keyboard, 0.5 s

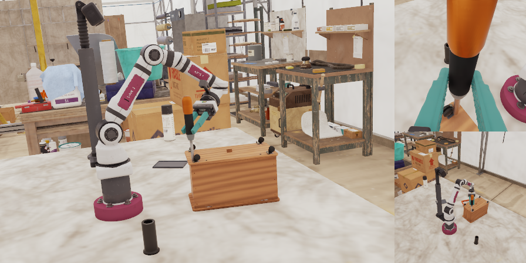R -52 324 1439, -49 45 -75, -83 2 55, 29. Camera 608, -2 22 97, 100 8 0

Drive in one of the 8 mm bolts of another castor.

> x29
